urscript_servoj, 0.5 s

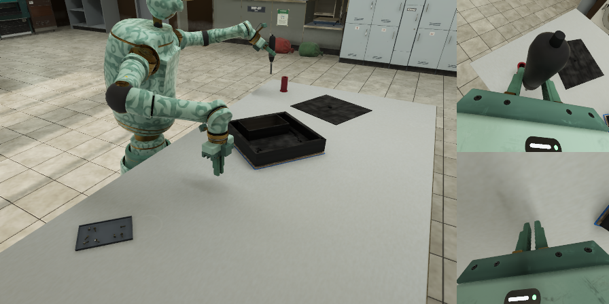R joints 70 86 -69 98 114 -94 74, 434 -520 812, 0 0 -100, 55 83 0, 9. L joints 79 69 -54 107 71 -83 74, 638 427 999, 76 18 -62, 23 -97 0, 35. Torso joints 220. Base. Camera 543 -1417 1407, -7 86 -50, 100 8 0
servoj([1.2251, 1.5010, -1.1977, 1.7174, 1.9910, -1.6431, 1.2922]) # right
rq_move(234) # right
servoj([1.3771, 1.2020, -0.9358, 1.8674, 1.2376, -1.4507, 1.2896]) # left
rq_move(174) # left
set_torso([0.220])
set_base([0.000, 0.000, 0.0000])

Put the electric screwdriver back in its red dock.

servoj([1.2257, 1.5029, -1.1971, 1.7189, 1.9921, -1.6434, 1.2919]) # right
rq_move(233) # right
servoj([1.4291, 1.1587, -0.9742, 1.7392, 1.2343, -1.3904, 1.1953]) # left
rq_move(255) # left
set_base([0.000, 0.000, 0.0001])
